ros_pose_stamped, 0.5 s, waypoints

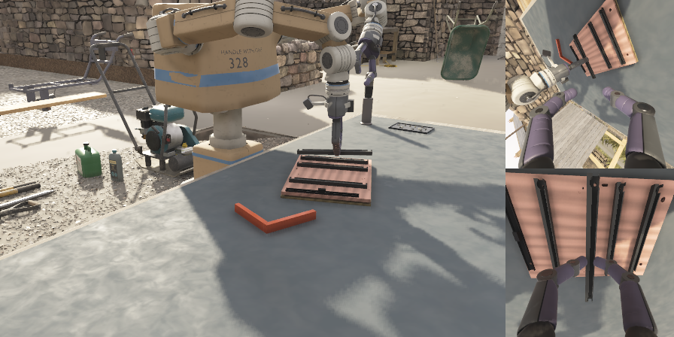R 468 -100 850, 2 8 -100, -37 93 6, 7, tips 0 -11 145, 0 12 146. L 436 99 1019, 19 -70 -69, 17 72 -67, 39, tips 0 28 146, 0 -28 147. Base. Camera 989 -1157 1196, -57 75 -33, 80 60 0
right_pose: {position: {x: 0.4676, y: -0.0995, z: 0.8503}, orientation: {x: -0.188, y: 0.981, z: 0.035, w: 0.017}}
right_gripper: {position: 0.0071}
right_thumb: {thumb_x: 0.0000, thumb_y: -0.0113, thumb_z: 0.1447}
right_index: {index_x: 0.0000, index_y: 0.0124, index_z: 0.1456}
left_pose: {position: {x: 0.4363, y: 0.0988, z: 1.0192}, orientation: {x: 0.046, y: 0.919, z: -0.373, w: 0.120}}
left_gripper: {position: 0.0392}
left_thumb: {thumb_x: 0.0000, thumb_y: 0.0282, thumb_z: 0.1457}
left_index: {index_x: 0.0000, index_y: -0.0276, index_z: 0.1466}
base: {forward: 0.0000, left: 0.0000, turn_left: 0.000}

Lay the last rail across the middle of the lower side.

right_pose: {position: {x: 0.4661, y: -0.1082, z: 0.8101}, orientation: {x: -0.201, y: 0.980, z: -0.002, w: 0.004}}
right_gripper: {position: 0.0000}
right_thumb: {thumb_x: 0.0000, thumb_y: 0.0180, thumb_z: 0.1260}
right_index: {index_x: 0.0000, index_y: -0.0305, index_z: 0.1146}
left_pose: {position: {x: 0.4364, y: 0.0985, z: 1.0191}, orientation: {x: 0.046, y: 0.920, z: -0.372, w: 0.120}}
left_gripper: {position: 0.0390}
left_thumb: {thumb_x: 0.0000, thumb_y: 0.0283, thumb_z: 0.1456}
left_index: {index_x: 0.0000, index_y: -0.0278, index_z: 0.1465}
base: {forward: 0.0000, left: 0.0002, turn_left: 0.000}
